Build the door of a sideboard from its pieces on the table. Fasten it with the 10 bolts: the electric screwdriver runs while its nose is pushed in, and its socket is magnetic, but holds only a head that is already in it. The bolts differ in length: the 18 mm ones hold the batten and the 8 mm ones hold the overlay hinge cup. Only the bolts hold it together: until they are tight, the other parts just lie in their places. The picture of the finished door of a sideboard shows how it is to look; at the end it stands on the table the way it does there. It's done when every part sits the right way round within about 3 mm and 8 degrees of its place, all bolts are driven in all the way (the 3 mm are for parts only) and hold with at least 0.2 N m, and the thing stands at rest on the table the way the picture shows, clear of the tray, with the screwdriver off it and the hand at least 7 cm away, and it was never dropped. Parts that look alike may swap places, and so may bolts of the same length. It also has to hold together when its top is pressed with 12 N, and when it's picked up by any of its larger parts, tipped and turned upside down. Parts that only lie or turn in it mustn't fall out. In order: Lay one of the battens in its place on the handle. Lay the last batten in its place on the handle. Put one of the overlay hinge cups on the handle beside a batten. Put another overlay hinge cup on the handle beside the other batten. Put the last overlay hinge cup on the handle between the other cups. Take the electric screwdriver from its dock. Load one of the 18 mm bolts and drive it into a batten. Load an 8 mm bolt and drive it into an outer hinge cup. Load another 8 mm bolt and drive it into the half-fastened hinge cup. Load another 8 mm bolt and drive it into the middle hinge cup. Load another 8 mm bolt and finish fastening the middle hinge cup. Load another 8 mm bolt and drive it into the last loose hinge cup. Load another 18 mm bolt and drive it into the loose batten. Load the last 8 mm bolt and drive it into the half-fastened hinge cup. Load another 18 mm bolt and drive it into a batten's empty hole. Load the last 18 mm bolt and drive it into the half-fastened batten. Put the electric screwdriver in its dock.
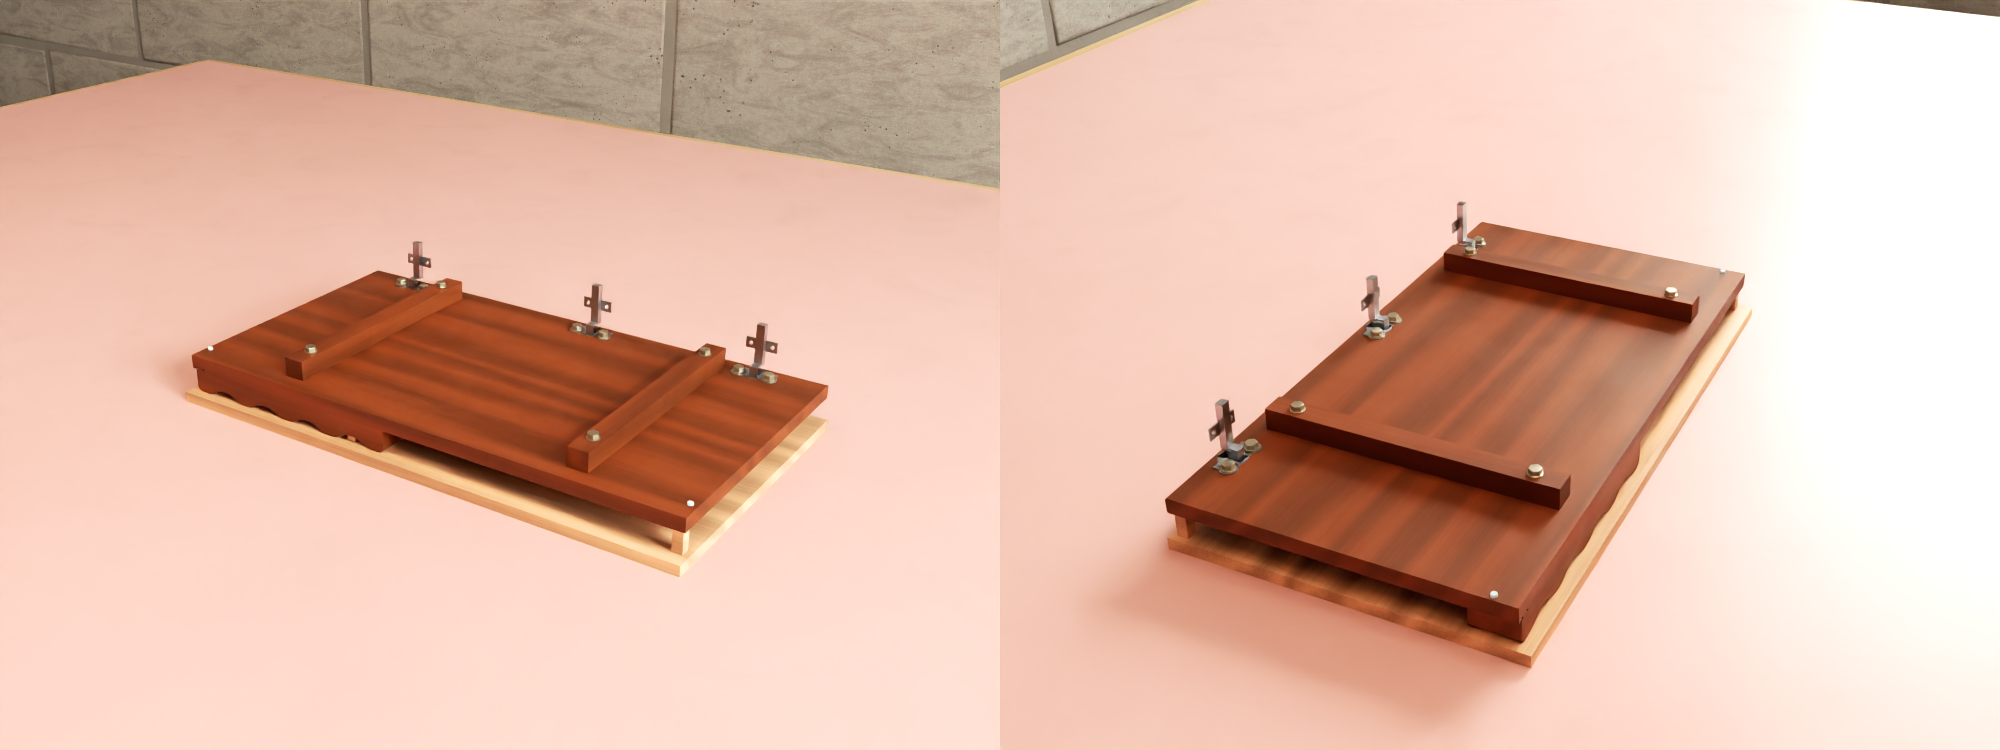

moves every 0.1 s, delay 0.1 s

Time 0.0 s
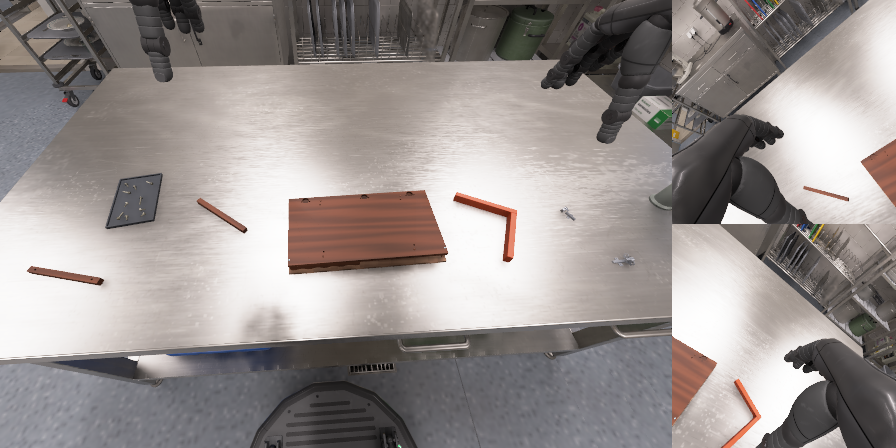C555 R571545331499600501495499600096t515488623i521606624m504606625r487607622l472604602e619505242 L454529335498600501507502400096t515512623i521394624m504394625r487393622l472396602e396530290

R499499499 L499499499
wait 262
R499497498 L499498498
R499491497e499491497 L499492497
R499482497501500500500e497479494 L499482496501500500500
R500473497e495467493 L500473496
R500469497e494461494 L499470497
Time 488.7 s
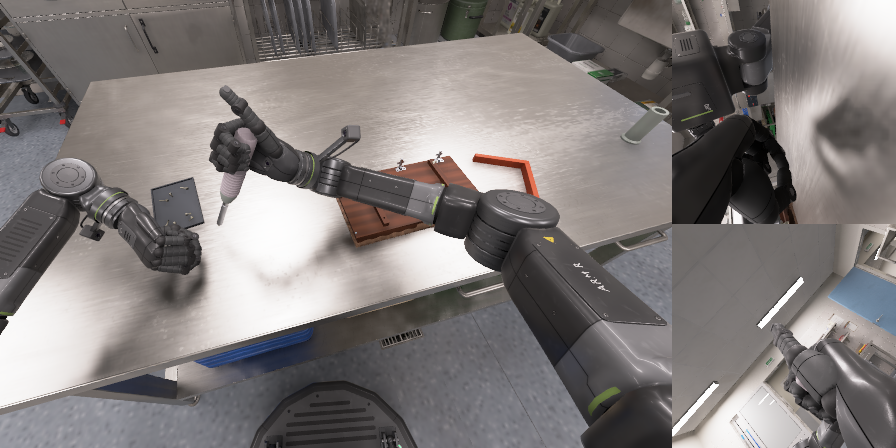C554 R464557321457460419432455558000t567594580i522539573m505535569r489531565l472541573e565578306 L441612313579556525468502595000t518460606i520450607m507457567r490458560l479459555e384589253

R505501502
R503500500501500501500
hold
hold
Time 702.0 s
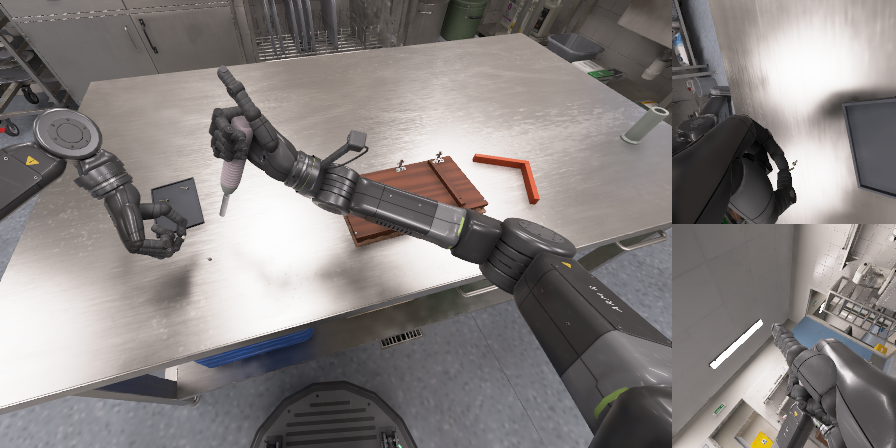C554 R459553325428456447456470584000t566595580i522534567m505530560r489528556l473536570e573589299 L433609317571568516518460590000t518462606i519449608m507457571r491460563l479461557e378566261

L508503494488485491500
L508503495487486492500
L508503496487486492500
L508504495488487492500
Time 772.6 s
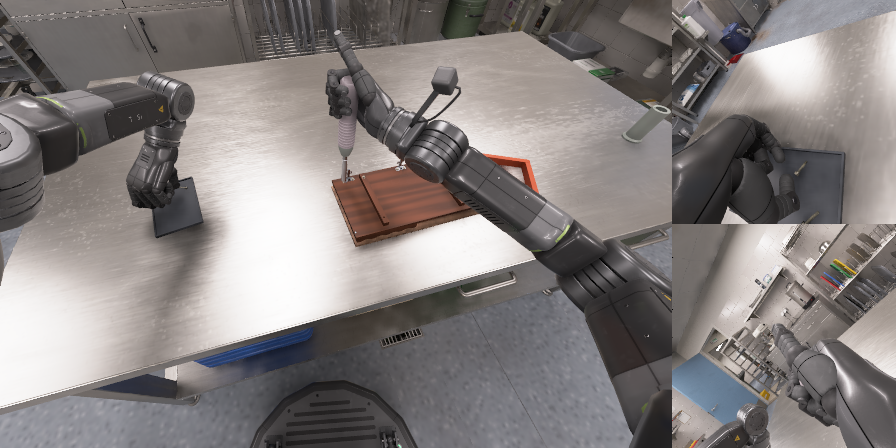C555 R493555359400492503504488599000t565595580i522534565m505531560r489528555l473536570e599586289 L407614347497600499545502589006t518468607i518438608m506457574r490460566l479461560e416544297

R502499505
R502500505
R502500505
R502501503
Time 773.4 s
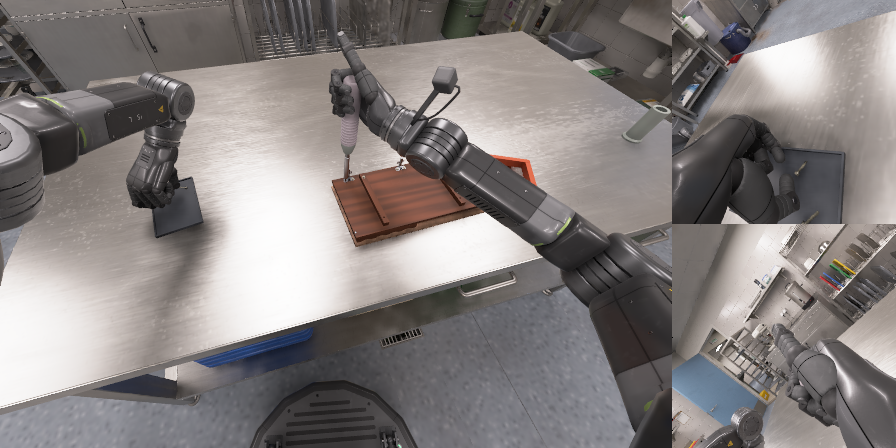C555 R494556362400492503504488599000t565595580i522534565m505531560r489528555l473536570e600584290 L407614347497600499545502589006t518468607i518438608m506457574r490460566l479461560e416544297

R500501499
R500501498
hold
R500500498
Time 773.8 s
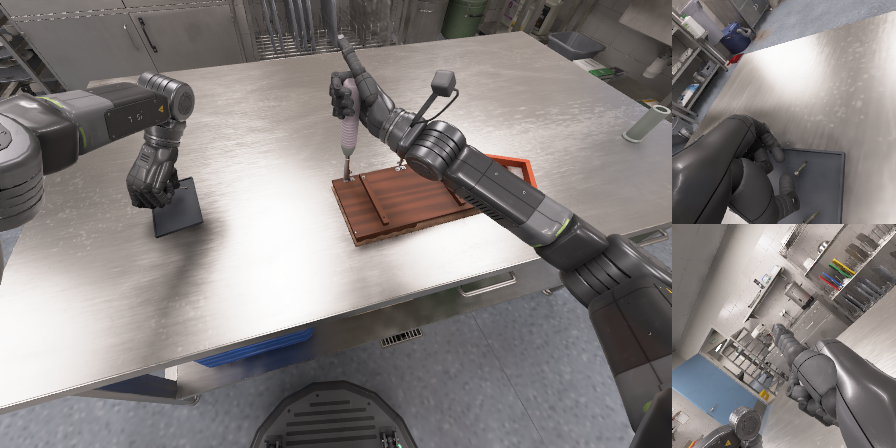C555 R494558363400492503504488599000t565595580i522534565m505531560r489528555l473536570e600584290 L407614347497600499545502589006t518468607i518438608m506457574r490460566l479461560e416544297

R500500499
R500501499
R500498499
hold
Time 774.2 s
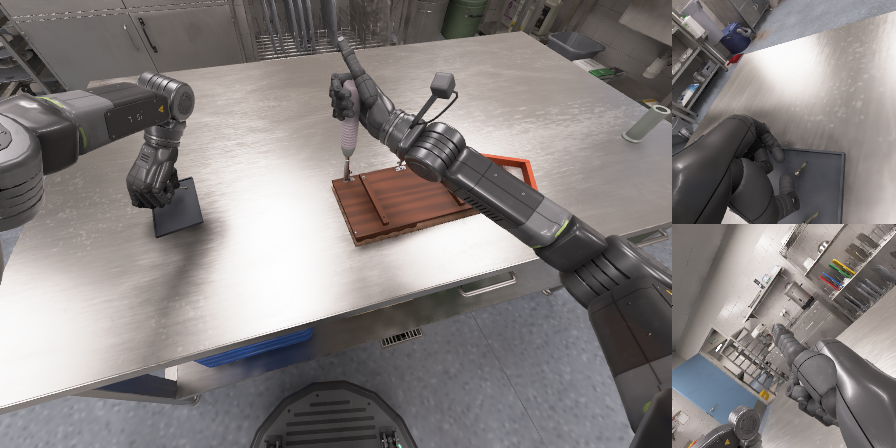C555 R494558362400492503504488599000t565595580i522534565m505531560r489528555l473536570e600584290 L407614347497600499545502589006t518468607i518438608m506457574r490460566l479461560e416544297

hold
hold
hold
hold
hold
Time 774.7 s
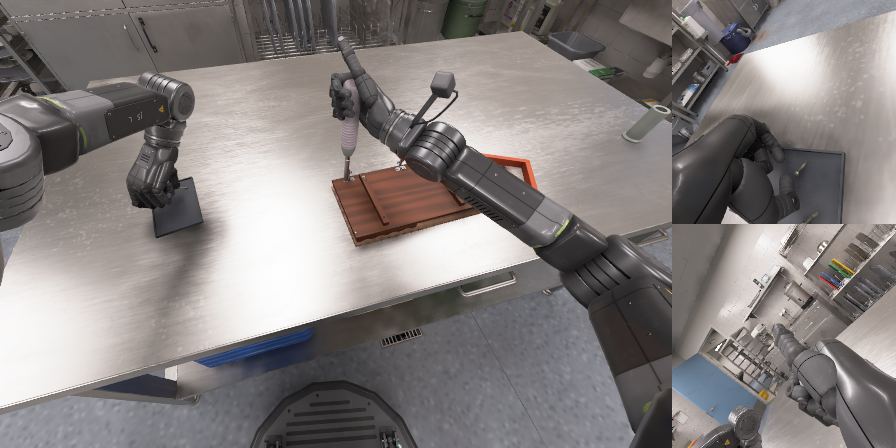C555 R494558363400492503504488599000t565595580i522534565m505531560r489528555l473536570e600584290 L407614347497600499545502589006t518468607i518438608m506457574r490460566l479461560e416544297

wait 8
R499499499
hold
hold
hold
hold
R500499499
hold
hold
hold
R500498499
hold
R500498498
hold
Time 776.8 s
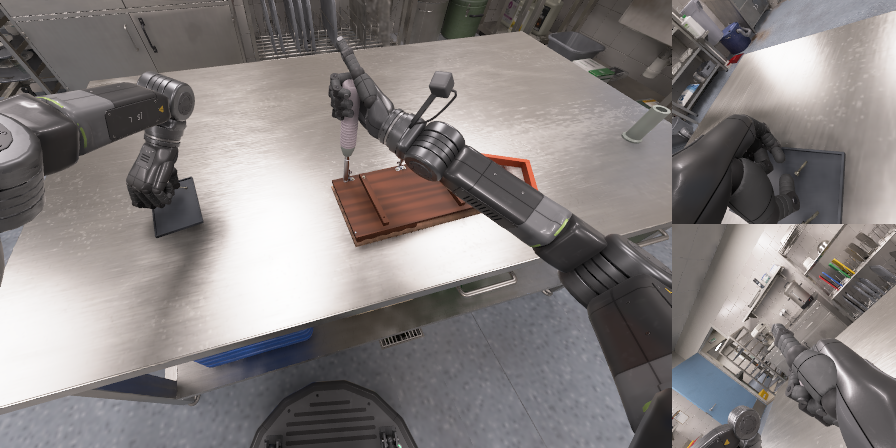C555 R494558363400492503504488599000t565595580i522534565m505531560r489528555l473536570e600584290 L407615347497600499545502589006t518468607i518438608m506457574r490460566l479461560e416544297

R500498497
hold
hold
hold
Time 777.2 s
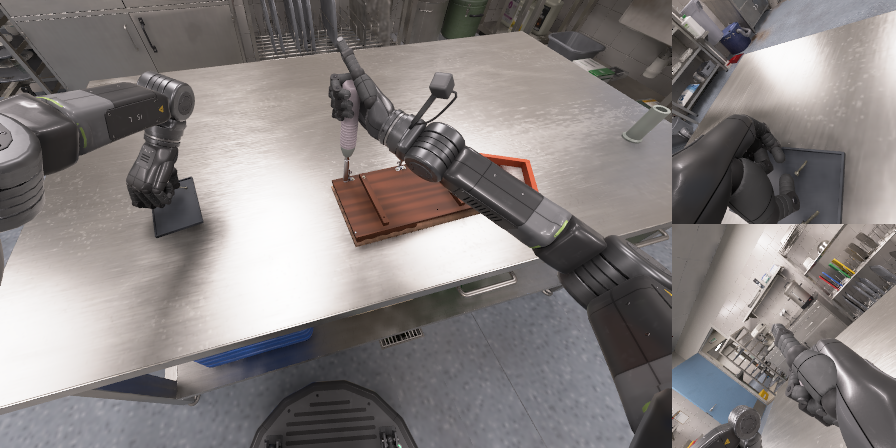C555 R494558362400492503504488599000t565595580i522534565m505531560r489528555l473536570e600585290 L407614347497600499545502589006t518468607i518438608m506457574r490460566l479461560e416544297

R500498499
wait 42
R500499499
R500501499
R500504498
R499506498
R498507499
R498506500
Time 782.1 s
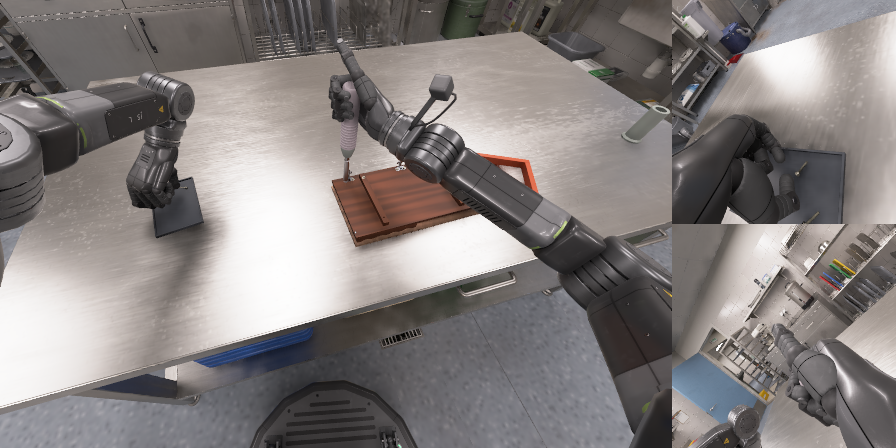C555 R494559362400492503504487599000t565595580i522534565m505531560r489528555l473536570e600585290 L407614347497600499545502589006t518468607i518438608m506457574r490460566l479461560e416544297

hold
R499504500
hold
hold
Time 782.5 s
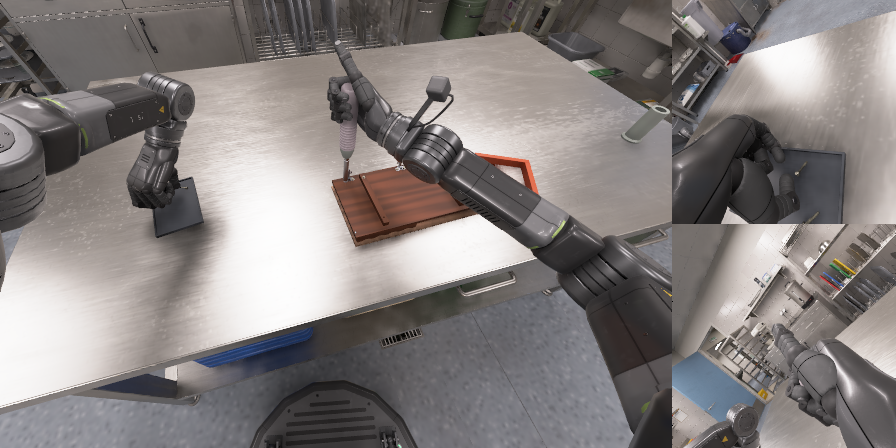C555 R493559362400493503504487599000t565595580i522534565m505531560r489528555l473536570e599585290 L407615347497600499545502589006t518468607i518438608m506457574r490460566l479461560e416544298

hold
hold
hold
R500505500 L498499500
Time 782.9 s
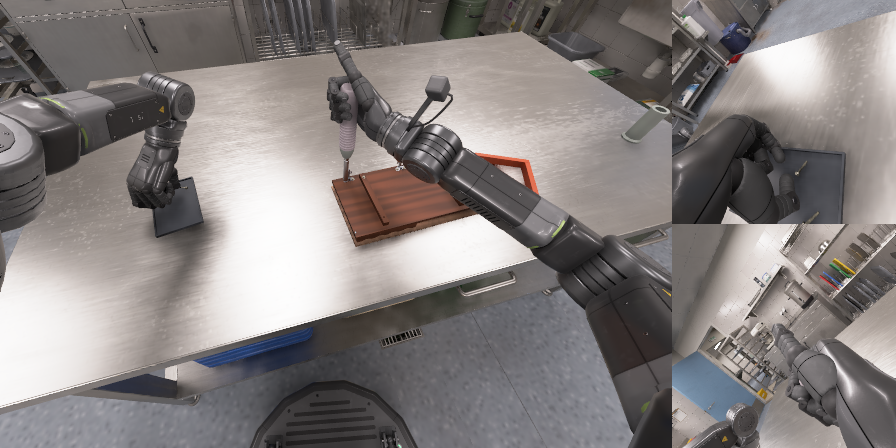C555 R493559362400493503504487599000t565595580i522534565m505531560r489528555l473536570e599585290 L407615347497600499545502589006t518468607i518438608m506457574r490460566l479461560e416544298

L496500501
L495502502
L496502502
L496503501
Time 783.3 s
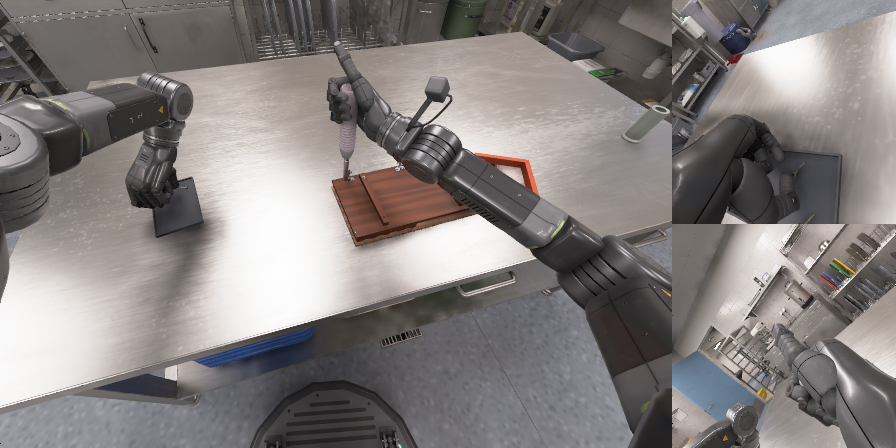C555 R493560363400493503504487599000t565595580i522534565m505531560r489528555l473536570e599585290 L406615348497600499545502589006t518468607i518438608m506457574r490460566l479461560e417545298

L497504501
R501505499 L498505500500499499500
L499504500
L500504499
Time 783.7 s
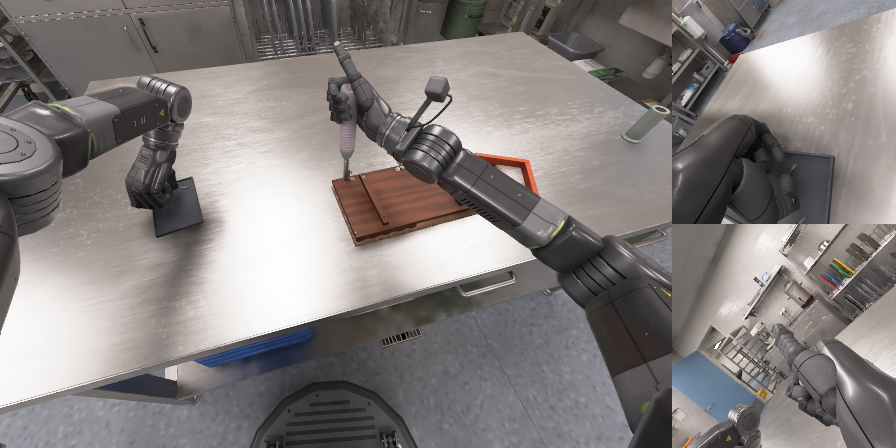C555 R493560362400493503504487599000t565595580i522534565m505531560r489528555l473536570e599585290 L405617349497600499544502590006t518468607i518438608m506457574r490460566l479461560e418547298

R500504500 L501504499
L501503499
R500505500 L500502499
L500499499
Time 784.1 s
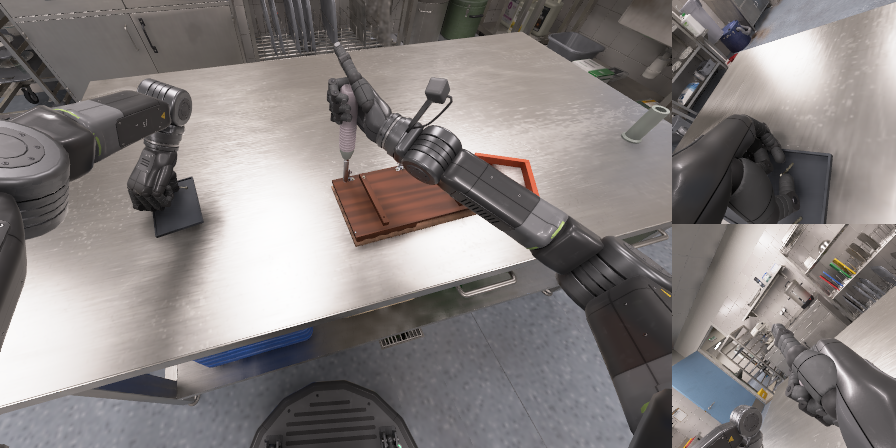C555 R493560362400493503504487599000t565595580i522534565m505531560r489528555l473536570e599585290 L405619349497600499544502590006t518468607i518438608m506457574r490460566l479461560e419549299

Li499500500
hold
hold
hold
